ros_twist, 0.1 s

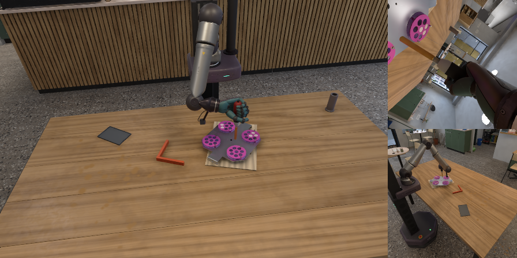R 584 98 204, 76 63 -16, -64 76 -6, 0, tips 36 62 104, 19 35 72, 6 34 71, -9 31 66, -22 31 62. Base. Camera 1455 -187 877, -78 5 -62, 10 99 -4

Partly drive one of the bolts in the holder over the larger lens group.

twist: {linear: {x: -0.011, y: 0.157, z: -0.007}, angular: {x: 0.00, y: 0.00, z: 0.00}}
gripper: {position: 0.000}
thumb: {thumb_x: 0.000, thumb_y: 0.000, thumb_z: 0.000}
index: {index_x: 0.000, index_y: 0.000, index_z: 0.000}
middle: {middle_x: 0.000, middle_y: 0.000, middle_z: 0.000}
ring: {ring_x: 0.000, ring_y: 0.000, ring_z: 0.000}
little: {little_x: 0.000, little_y: 0.000, little_z: 0.000}
cmd_vel: {linear: {x: 0.000, y: 0.000}, angular: {z: 0.00}}
